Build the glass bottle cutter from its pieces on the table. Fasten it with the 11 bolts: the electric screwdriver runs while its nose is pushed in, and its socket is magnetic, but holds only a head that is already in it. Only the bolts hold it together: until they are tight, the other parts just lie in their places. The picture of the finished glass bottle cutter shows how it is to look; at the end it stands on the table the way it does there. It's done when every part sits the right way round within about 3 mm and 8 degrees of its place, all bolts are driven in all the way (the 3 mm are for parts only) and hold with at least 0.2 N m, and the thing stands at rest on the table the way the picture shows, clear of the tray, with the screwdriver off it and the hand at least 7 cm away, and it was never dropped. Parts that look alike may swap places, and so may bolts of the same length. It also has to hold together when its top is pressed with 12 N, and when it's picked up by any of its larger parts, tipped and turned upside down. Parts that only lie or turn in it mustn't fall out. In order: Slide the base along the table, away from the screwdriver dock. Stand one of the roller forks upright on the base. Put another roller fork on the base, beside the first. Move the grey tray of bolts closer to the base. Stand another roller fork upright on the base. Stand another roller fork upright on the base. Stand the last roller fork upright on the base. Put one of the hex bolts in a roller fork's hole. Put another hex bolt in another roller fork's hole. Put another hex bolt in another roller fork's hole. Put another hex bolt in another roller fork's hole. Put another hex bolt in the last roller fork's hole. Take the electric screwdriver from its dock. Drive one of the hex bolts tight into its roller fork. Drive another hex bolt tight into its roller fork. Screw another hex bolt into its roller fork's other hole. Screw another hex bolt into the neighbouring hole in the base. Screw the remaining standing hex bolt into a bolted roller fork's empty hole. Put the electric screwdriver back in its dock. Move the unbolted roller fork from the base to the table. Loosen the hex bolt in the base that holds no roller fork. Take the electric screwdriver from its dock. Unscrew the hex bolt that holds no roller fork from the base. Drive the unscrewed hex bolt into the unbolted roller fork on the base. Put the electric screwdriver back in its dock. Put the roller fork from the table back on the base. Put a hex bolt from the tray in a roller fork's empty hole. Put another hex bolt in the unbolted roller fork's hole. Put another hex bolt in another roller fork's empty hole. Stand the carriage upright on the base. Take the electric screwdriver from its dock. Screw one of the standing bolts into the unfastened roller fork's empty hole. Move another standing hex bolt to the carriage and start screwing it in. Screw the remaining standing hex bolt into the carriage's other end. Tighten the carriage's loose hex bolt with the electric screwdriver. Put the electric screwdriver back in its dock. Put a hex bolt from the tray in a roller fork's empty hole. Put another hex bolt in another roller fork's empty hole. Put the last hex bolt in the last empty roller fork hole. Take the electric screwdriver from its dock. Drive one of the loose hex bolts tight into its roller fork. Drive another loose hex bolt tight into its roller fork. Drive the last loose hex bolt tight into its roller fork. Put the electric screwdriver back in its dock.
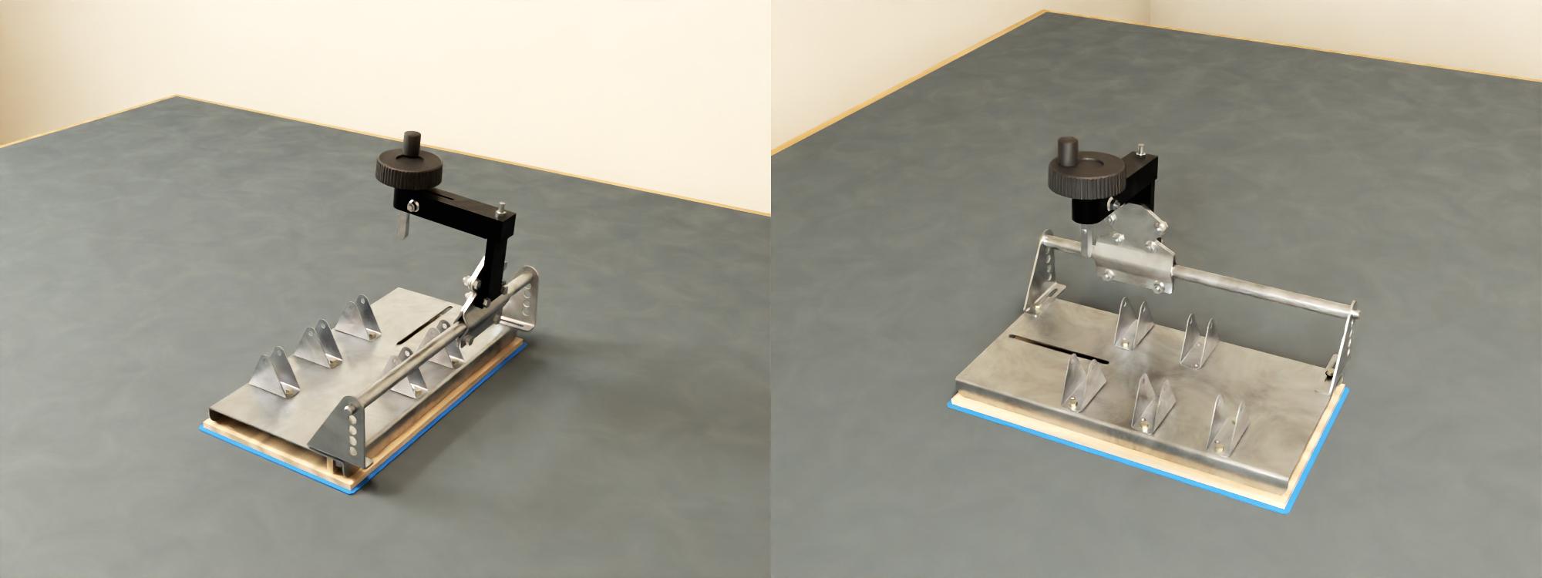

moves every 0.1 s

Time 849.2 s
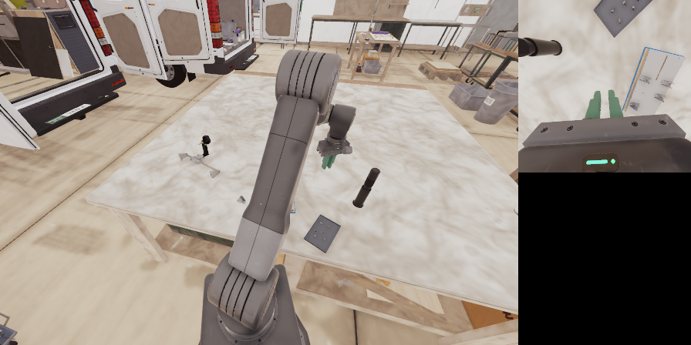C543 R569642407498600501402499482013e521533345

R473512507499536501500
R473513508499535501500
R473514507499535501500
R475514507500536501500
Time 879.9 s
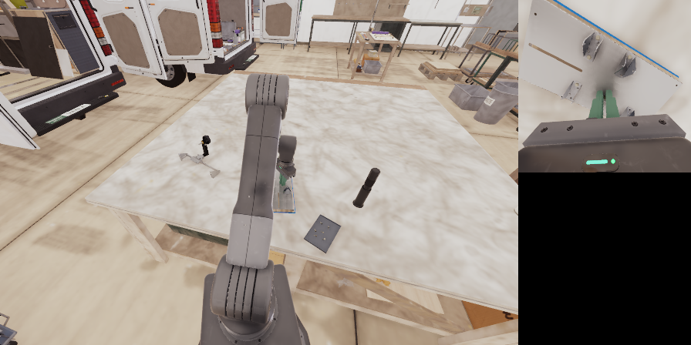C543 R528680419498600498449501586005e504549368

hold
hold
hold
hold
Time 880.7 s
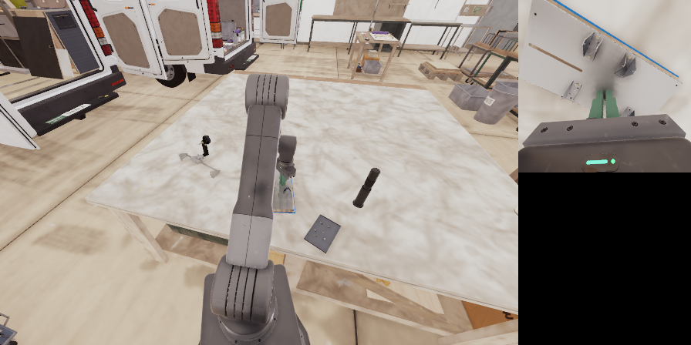C543 R528680419498600498449501586005e504549368

hold
hold
hold
hold
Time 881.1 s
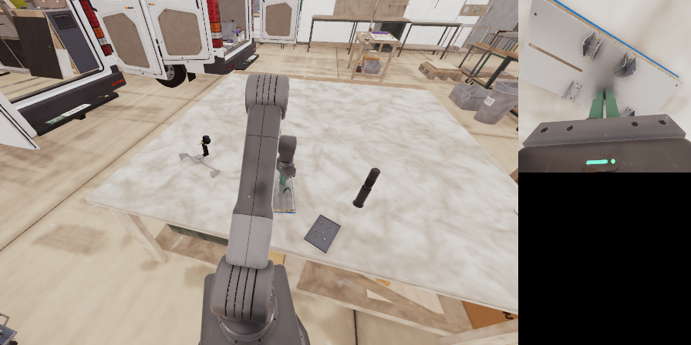C543 R528680419498600498449501586005e504549368

hold
hold
hold
hold
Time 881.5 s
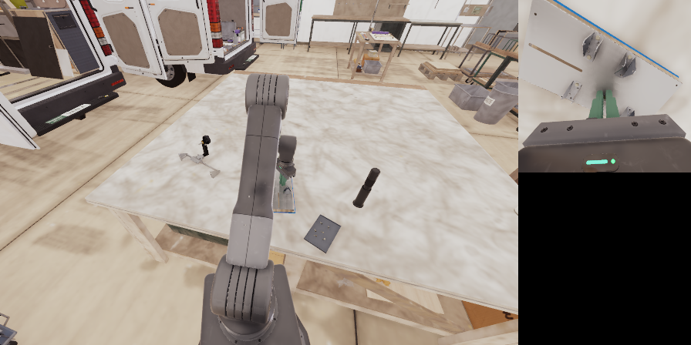C543 R528680419498600498449501586005e504549368

hold
hold
hold
hold
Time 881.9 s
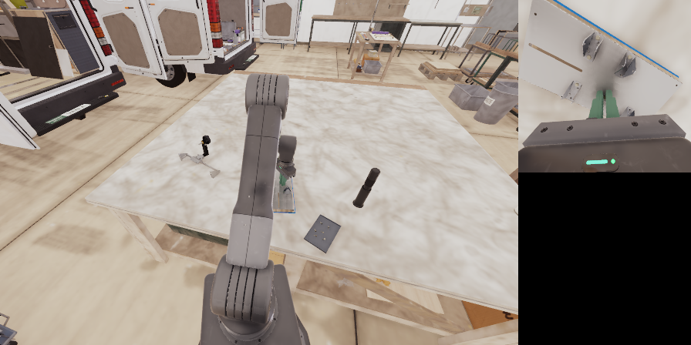C543 R528680419498600498449501586005e504549368

hold
hold
R499499500500497500500
R499499499500490500500
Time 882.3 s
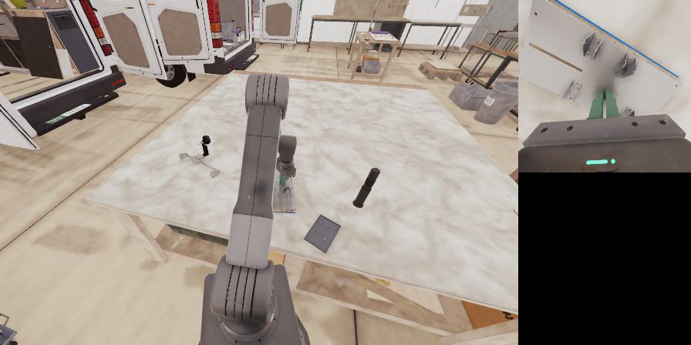C543 R528680419498600498449501586005e504549368

R499500499501485500500
R500500499501483500500
R500500499500483500500
R500500498500483500500
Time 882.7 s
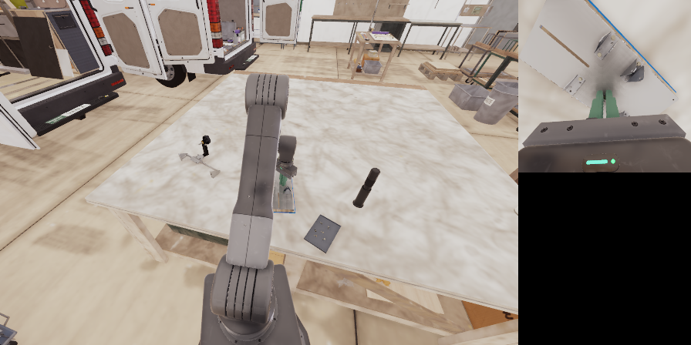C543 R528680419499600497429501571005e504549368

R500499498500482500500
R500499498500482500500
R500499498500482500500
R500499499500483500500
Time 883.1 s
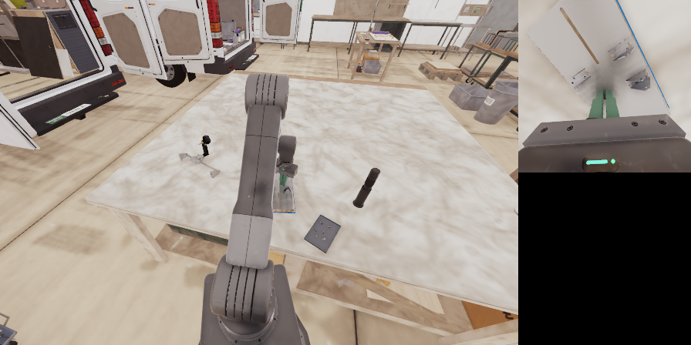C543 R529680419499600497413501550005e504549368

R500499499500483501500
R500499498500483501500
R499499498500486500500
R499499498500492499500
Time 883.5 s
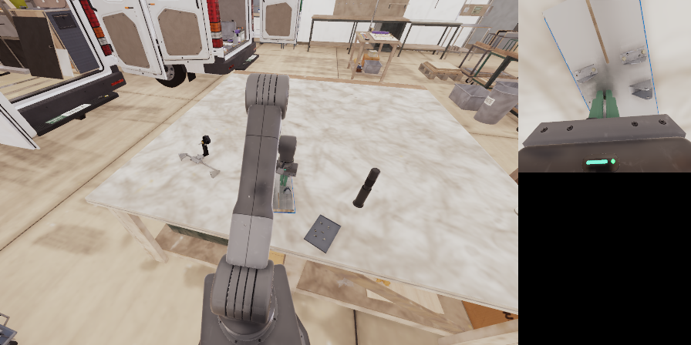C543 R529680419500600497404501528005e504549368

hold
hold
hold
hold
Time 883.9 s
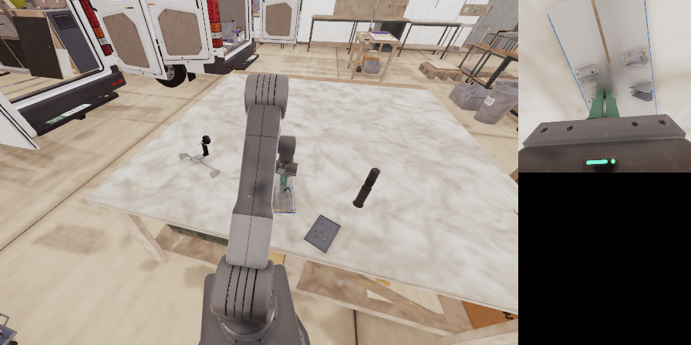C543 R529680418500600497403501525005e504549368

hold
R499499499500501501515
R499499499500501501511
hold
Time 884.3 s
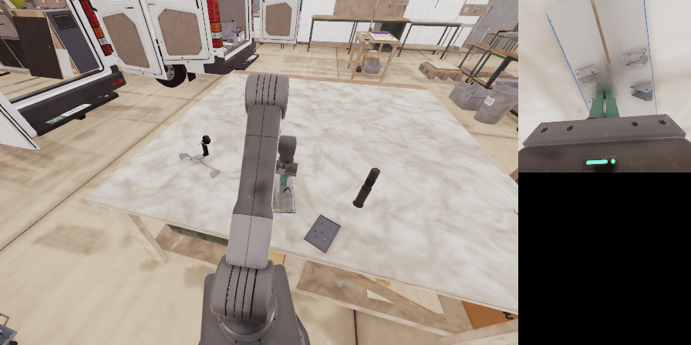C543 R529680419500600497403501526007e504549368

R499499499500500500500
R499499499
hold
hold
R500497499
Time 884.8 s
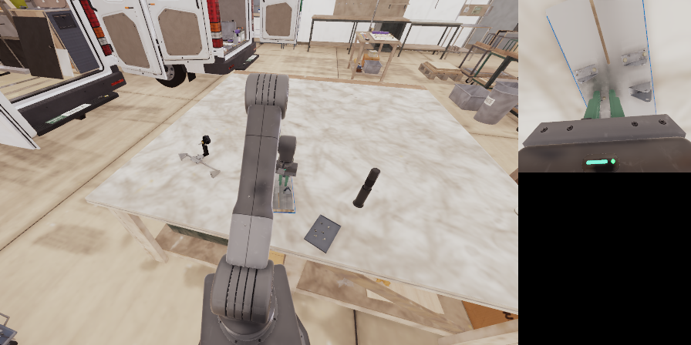C543 R529680419500600497403501526016e504549368

R500494499
R500489499
R500484500
R500482500
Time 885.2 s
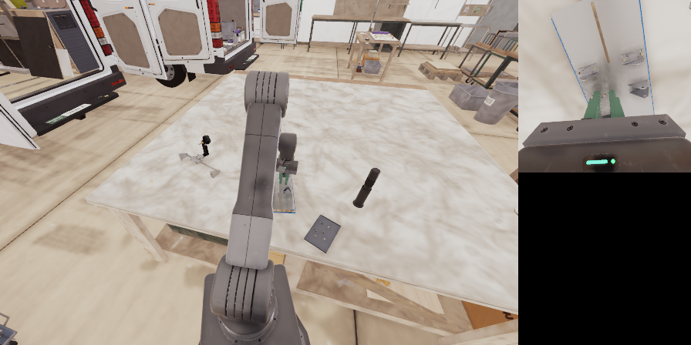C543 R529676419500600497403501526016e504547366

R500483499
R500486498
R500490499
R500496499
